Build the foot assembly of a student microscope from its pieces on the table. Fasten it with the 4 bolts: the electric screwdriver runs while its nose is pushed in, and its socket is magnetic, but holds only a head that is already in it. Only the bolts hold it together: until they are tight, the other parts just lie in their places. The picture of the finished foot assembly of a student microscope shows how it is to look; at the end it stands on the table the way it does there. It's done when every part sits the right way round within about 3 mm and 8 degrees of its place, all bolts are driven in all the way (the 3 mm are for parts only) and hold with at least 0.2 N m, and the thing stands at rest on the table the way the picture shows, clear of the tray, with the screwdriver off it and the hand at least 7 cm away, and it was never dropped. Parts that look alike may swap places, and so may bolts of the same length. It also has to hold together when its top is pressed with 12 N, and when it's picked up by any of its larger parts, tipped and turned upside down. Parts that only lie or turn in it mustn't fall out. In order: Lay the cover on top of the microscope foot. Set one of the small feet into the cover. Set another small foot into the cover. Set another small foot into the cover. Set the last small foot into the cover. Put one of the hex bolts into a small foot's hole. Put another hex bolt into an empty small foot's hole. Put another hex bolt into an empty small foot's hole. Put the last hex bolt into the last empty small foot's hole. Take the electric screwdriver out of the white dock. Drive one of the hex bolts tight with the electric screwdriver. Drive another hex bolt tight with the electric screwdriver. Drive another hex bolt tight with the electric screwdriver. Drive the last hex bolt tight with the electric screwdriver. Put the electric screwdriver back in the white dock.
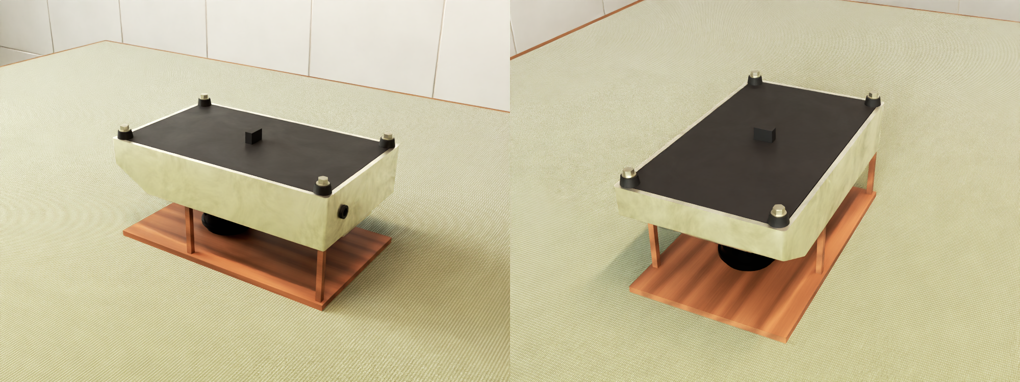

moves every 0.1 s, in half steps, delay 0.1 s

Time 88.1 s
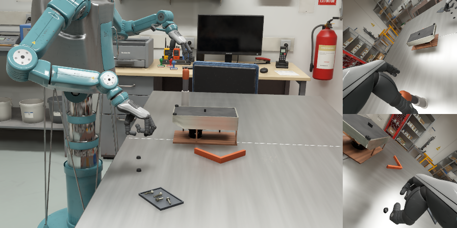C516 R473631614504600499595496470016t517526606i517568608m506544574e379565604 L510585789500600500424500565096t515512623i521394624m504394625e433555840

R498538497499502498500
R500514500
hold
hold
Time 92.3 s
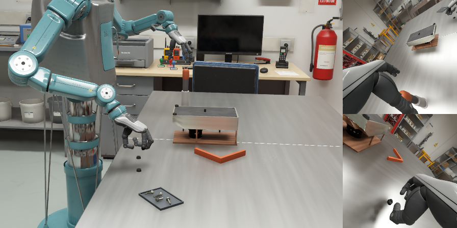C516 R471641612505600499594495466016t517526606i517568608m506544574e378569609 L510585789500600500424500565096t515512623i521394624m504394625e433555840

R504530505
R502524503
R501520502
R500514500
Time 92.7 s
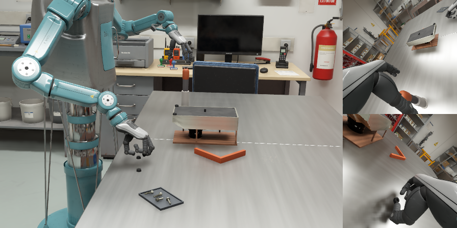C516 R472647613505600499594495466016t517526606i517568608m506544574e380573613 L510585789500600500424500565096t515512623i521394624m504394625e433555840

hold
hold
Rt500501500i500498500
Rt500504500i500495500
hold
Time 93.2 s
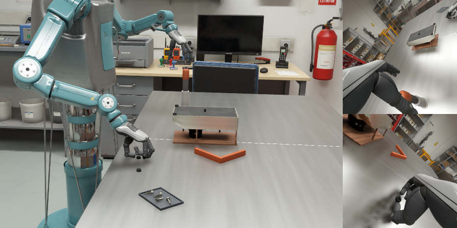C516 R472649613505600499594495466015t517526606i517567608m506544574e380574613 L510585789500600500424500565096t515512623i521394624m504394625e433555840

Rt501504500i501495500
Ri501495500
Ri501495500
Rt500502500i500495500
